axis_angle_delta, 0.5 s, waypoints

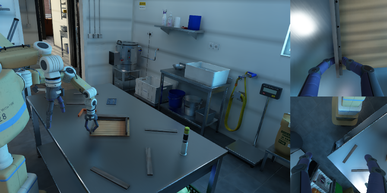R 395 -107 441, 0 0 -100, 0 100 0, 126, tips 0 -74 146, 0 74 147. L 379 474 27, 0 0 -100, 100 9 0, 6, tips 0 13 144, 0 -10 147. Base. Camera 782 -926 894, -1 93 -37, 100 4 7

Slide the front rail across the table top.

right position: 0.0 0.0 0.0; index: 0.0 0.0 0.0
left position: 1.9 2.4 0.1; rotation: 0.90 0.39 0.20 0.2; gripper: 0.0; thumb: 0.0 -2.7 -1.5; index: 0.0 4.5 -3.6
base: 0.0 0.0 0.0
